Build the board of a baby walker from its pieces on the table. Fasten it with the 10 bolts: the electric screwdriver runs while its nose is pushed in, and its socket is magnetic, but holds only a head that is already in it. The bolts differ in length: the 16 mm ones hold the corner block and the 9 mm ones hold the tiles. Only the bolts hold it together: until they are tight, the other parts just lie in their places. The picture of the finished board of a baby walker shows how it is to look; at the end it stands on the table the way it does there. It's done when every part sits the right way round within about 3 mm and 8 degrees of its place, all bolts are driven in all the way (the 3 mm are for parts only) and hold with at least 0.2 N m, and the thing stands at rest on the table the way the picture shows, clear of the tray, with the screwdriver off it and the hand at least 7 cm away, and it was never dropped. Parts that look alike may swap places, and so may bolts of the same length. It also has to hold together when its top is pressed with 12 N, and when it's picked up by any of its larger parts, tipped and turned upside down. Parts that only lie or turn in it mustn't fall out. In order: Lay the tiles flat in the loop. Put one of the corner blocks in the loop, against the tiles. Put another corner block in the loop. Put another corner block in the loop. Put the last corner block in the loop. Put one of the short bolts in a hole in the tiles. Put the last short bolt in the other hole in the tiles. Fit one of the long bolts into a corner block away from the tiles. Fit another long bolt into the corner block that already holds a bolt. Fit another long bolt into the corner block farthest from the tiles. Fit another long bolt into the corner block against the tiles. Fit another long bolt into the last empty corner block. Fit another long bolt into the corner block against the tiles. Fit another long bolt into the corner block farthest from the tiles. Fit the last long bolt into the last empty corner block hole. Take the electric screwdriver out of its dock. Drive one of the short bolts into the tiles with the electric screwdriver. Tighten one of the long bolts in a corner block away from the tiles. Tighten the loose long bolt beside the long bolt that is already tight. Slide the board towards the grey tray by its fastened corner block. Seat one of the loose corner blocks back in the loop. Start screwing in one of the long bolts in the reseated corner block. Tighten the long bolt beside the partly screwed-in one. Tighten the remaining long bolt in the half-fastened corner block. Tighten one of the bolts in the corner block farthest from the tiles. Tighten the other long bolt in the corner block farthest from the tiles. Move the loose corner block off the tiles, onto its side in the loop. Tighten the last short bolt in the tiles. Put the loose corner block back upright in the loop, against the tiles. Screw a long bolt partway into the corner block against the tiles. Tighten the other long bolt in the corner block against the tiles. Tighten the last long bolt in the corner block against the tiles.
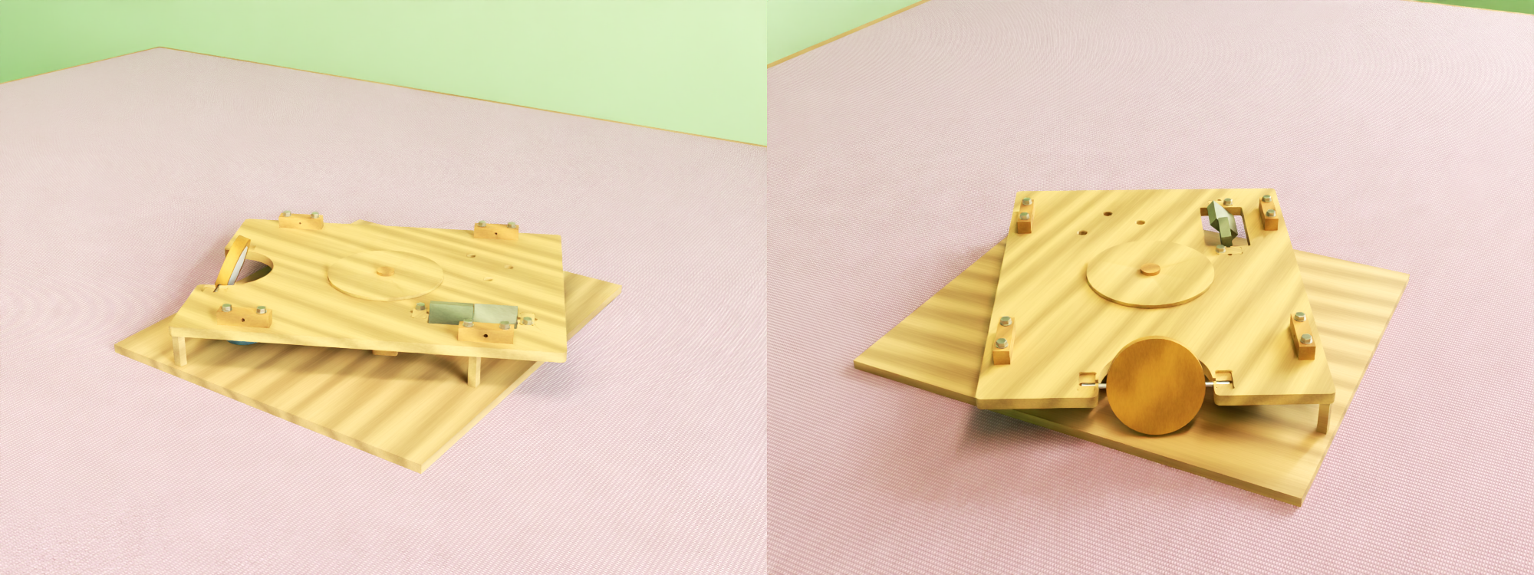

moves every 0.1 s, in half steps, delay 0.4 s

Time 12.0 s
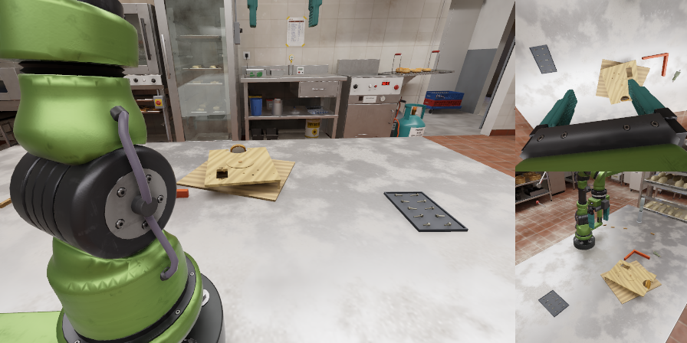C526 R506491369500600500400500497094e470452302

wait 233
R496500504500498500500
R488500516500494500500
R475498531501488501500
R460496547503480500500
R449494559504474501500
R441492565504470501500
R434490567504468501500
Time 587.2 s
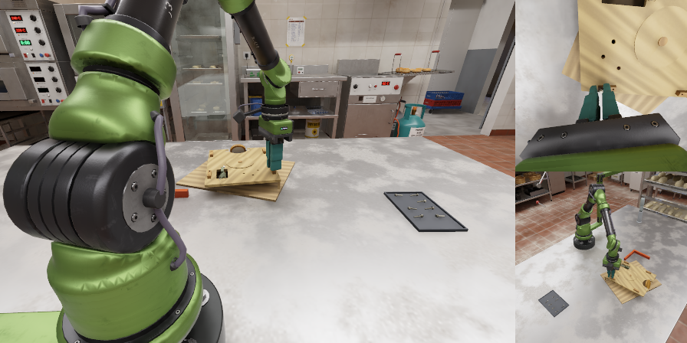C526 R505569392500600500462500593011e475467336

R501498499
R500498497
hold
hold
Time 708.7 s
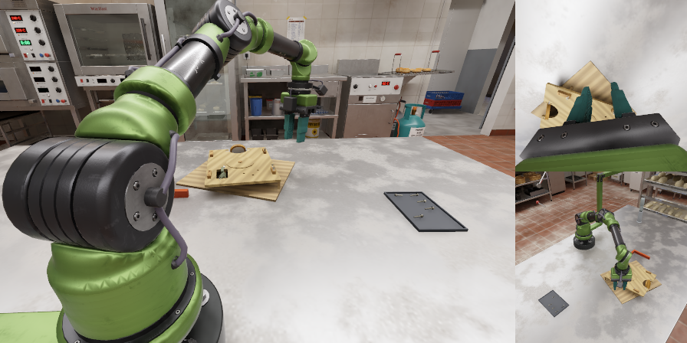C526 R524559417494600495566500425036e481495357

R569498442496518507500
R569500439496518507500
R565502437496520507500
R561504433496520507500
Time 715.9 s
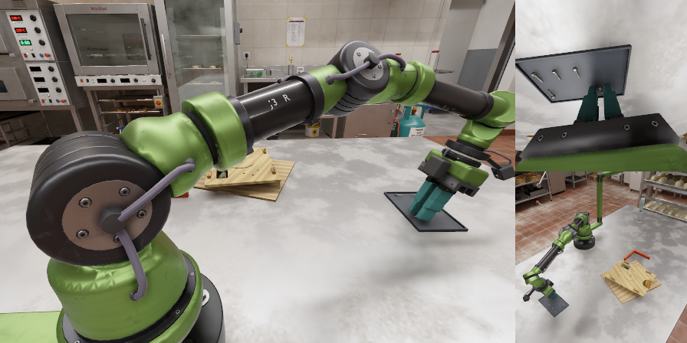C526 R579580352466594498507500400015e526511332

R500500500
hold
R500500500500500500494
hold
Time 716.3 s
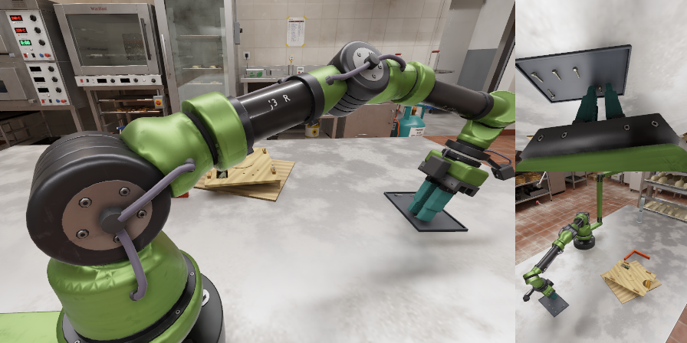C526 R579580352466594498507500400017e526511332

R500500500500500500497
hold
hold
hold
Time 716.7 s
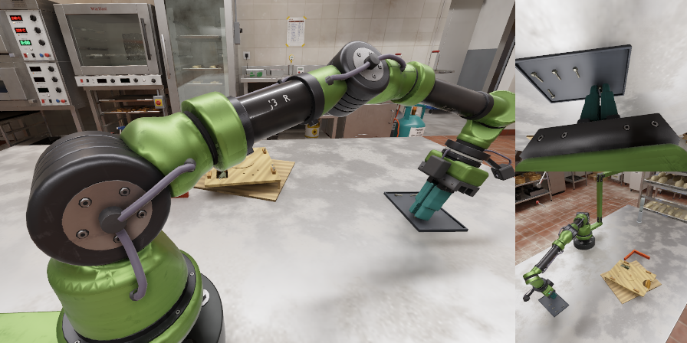C526 R579580352466594498507500400008e526511332

R500500500500500500497
hold
hold
hold
hold
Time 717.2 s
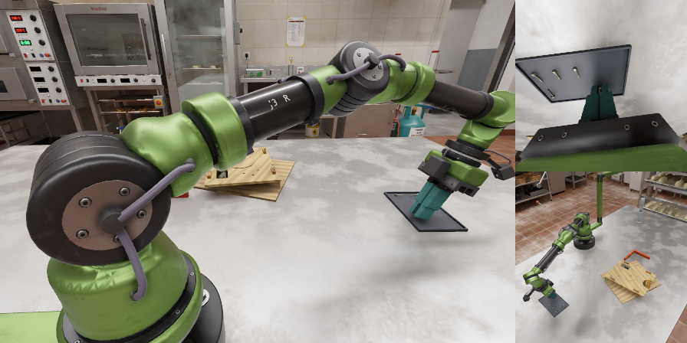C526 R579580352466594498507500400006e526511332

R500496500
R500492503
R501488501500494500500
R501486499500488500500
R501488499500480500500
R501492499500472500500
R500498497500466500500
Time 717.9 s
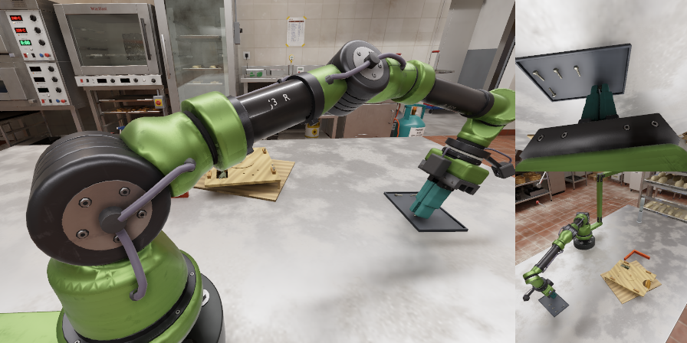C526 R579579352466594497507500400006e526511332

R501500496500462500500
R500500497500460500500
R500500497500462500500
R501500499500462500500
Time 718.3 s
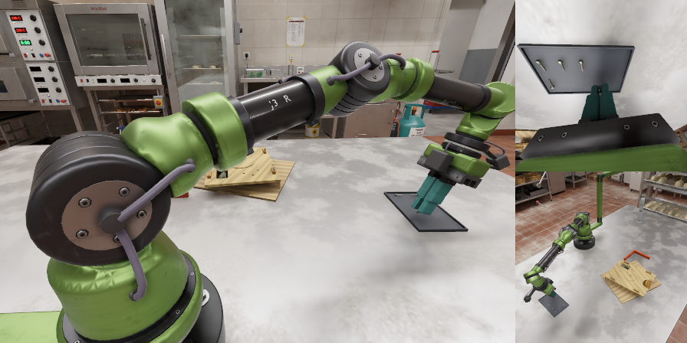C526 R580577352467594493521500402006e526511332

R501500496500462500500
R503500497500462500500
R503500497500462500500
R503500500500462500500
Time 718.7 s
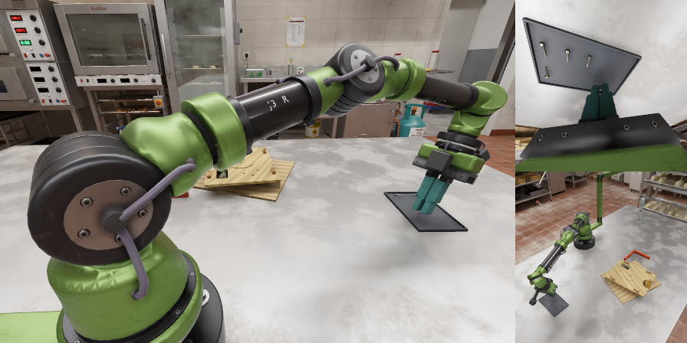C526 R580577351470594483550500414006e525511333

R501500499500462500500
R501500499500460500500
R503500497500462500500
R504500498500462500500
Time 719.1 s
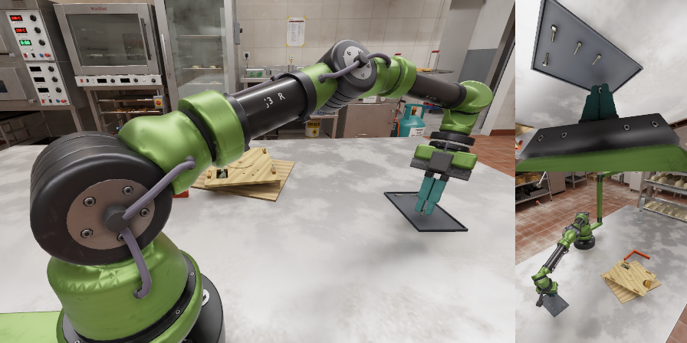C526 R580577350476594475573500431006e523510335

R503498500500462500500
R503500500500462500500
R504500501500462500500
R504500501500462500500
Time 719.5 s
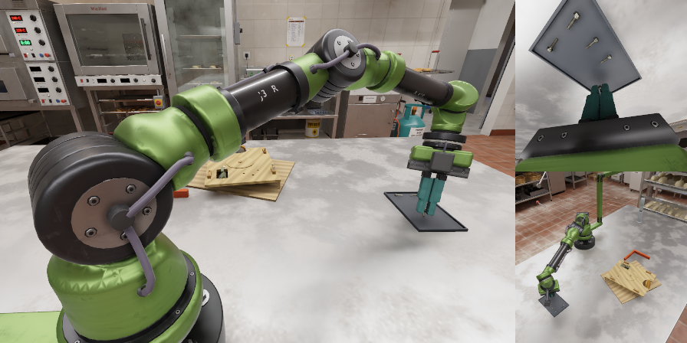C526 R581577350484594470589500455006e520507338

R503498500499462499500
R503498500499460499500
R504500498500460500500
R503502500501462501500
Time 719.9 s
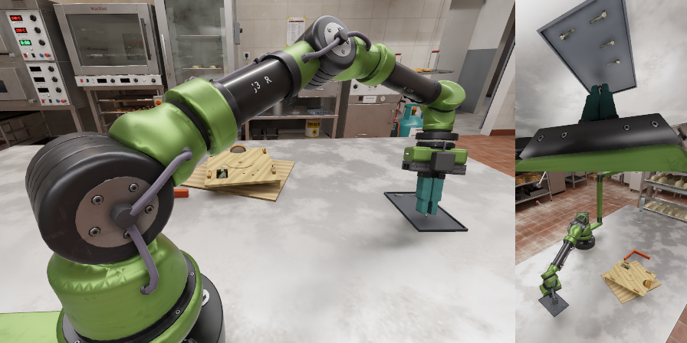C526 R581577350493594466598500482006e517503340

R501502501500466500500
R501504501500472500500
R503506500500478500500
R501508499500486500500
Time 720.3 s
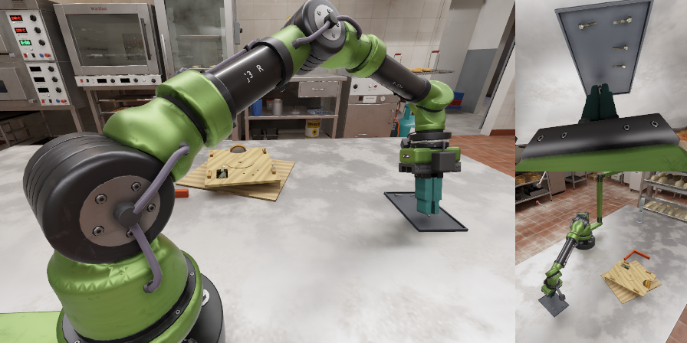C526 R582577350504594466599500511006e513498341

R500508497500492500500
hold
R500502500
hold
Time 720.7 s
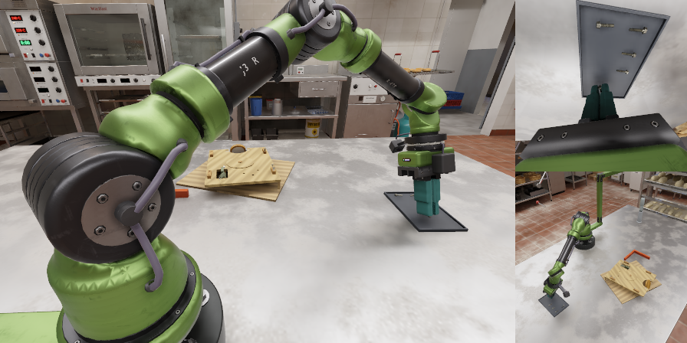C526 R583578350510594467595500530006e511494341

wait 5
R500504500
R499508501
R499510501
R499510499
R499508499
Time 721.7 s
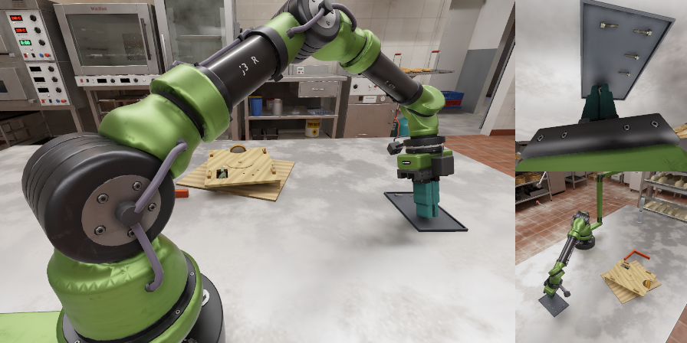C526 R583579350511594467595500532006e511494341

R500500500
hold
hold
hold
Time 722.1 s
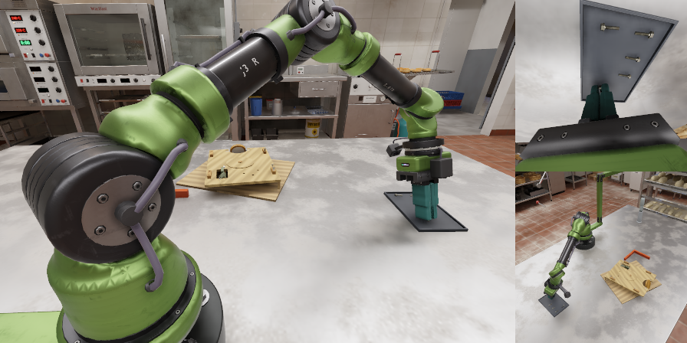C526 R582580350511594468595500532006e511495341

hold
hold
hold
R499500499500500500506
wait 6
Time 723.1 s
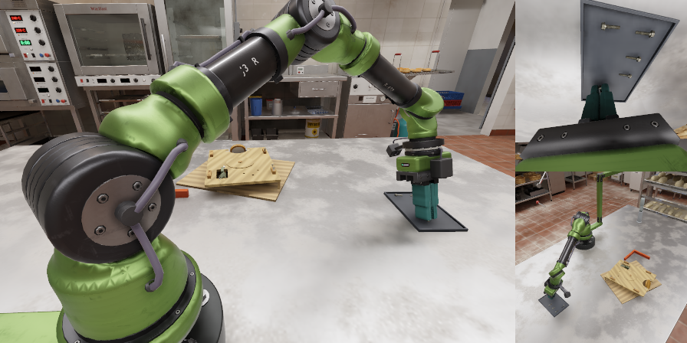C526 R582580350511594467595500532010e511494341

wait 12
R500494500
R500486500
R500474500496500499500
R503462500490500496504
R501460501477500493500
R501466501465502487500
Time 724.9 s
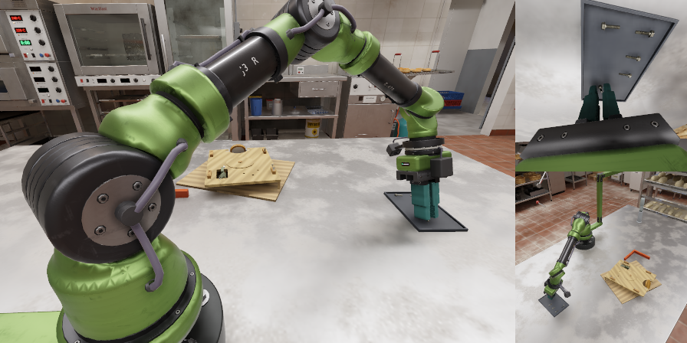C526 R582579350511594467595500532012e511494341

R500478503458502486500
R500488500458500486503
R500494500467500489497
R500498500477500493500
